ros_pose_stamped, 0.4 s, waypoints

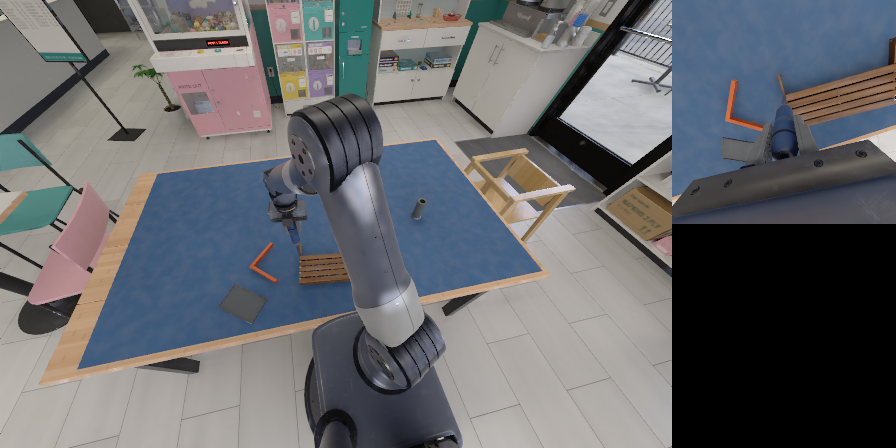R 477 191 213, 1 0 -100, -11 -99 0, 30. Base. Camera 14 139 835, 59 -12 -80, -20 -98 0
pose: {position: {x: 0.4774, y: 0.1909, z: 0.2135}, orientation: {x: 0.998, y: -0.055, z: 0.003, w: 0.001}}
gripper: {position: 0.0298}
base: {forward: 0.0000, left: 0.0000, turn_left: 0.000}

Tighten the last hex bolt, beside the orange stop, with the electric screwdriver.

pose: {position: {x: 0.4765, y: 0.1909, z: 0.2101}, orientation: {x: 0.998, y: -0.055, z: 0.003, w: 0.001}}
gripper: {position: 0.0000}
base: {forward: 0.0000, left: 0.0001, turn_left: 0.000}
